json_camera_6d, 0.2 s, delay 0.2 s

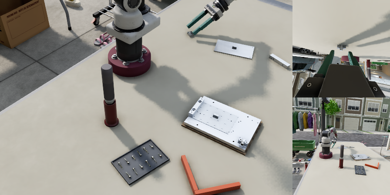R 206 -306 1469, -76 62 19, 35 65 -68, 46. Camera 821, 1 -72 -69
{"arm": {"position": [0.206, -0.306, 1.469], "rotation": [0.540, 0.450, 0.712, 0.352, 0.648, -0.676], "gripper": 0.046}}

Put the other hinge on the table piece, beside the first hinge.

{"arm": {"position": [0.205, -0.301, 1.475], "rotation": [0.540, 0.450, 0.712, 0.351, 0.648, -0.676], "gripper": 0.046}}
